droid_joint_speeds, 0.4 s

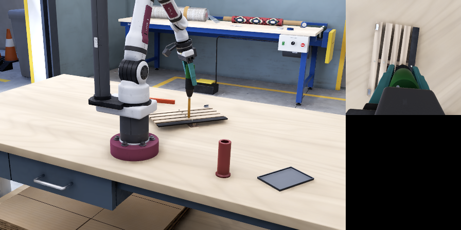R joints 1 13 118 -27 45 39, 374 -48 181, 19 -17 -97, -65 -76 0, 37. Camera -1171 -719 600, 85 42 -32, 44 -90 2

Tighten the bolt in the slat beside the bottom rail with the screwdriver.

[0.00, 0.01, 0.00, 0.00, -0.01, 0.00, 1.00]
